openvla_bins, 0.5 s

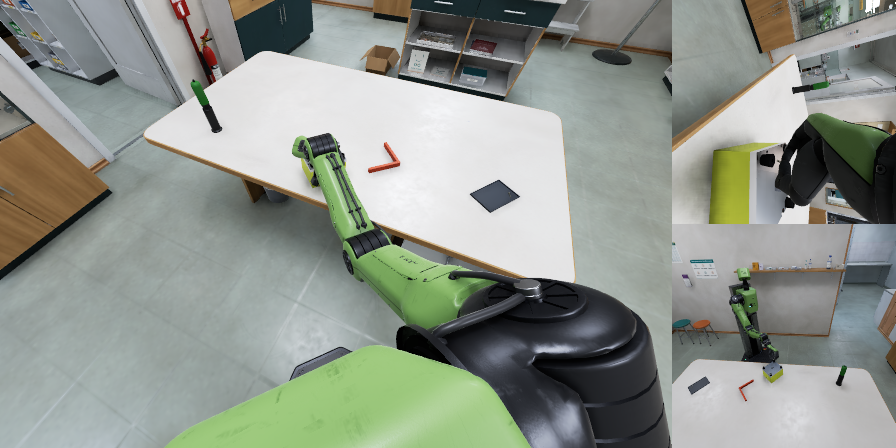R -75 -223 813, 31 -7 95, -89 -38 26, 0, tips 18 41 106, 19 53 107, 6 43 69, -10 41 61. Base. Head -22 56. Camera 1435, 0 -56 -83

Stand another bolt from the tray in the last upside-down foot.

129 130 132 128 128 128 0 128 128 128 128 128 128 128 128 128 128 128 128 128 128 128 128 128
